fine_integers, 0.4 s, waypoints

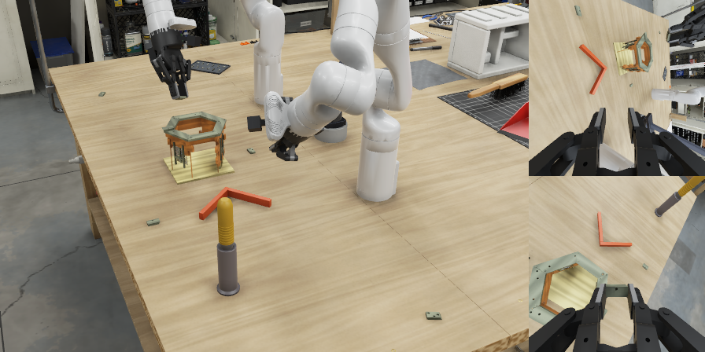R 479 41 253, -1 54 -84, 79 52 33, 28. L 380 404 263, 0 -76 -64, -21 -63 75, 30. Camera 864 1395 827, -36 -78 -51, -91 42 0
47947,4131,25312,-12179,-25131,-7282,2804,37985,40417,26250,22618,-2372,1154,2968

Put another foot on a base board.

47149,6334,21554,-10048,-28947,-2715,1829,33719,49075,23255,24745,-3425,1122,2968
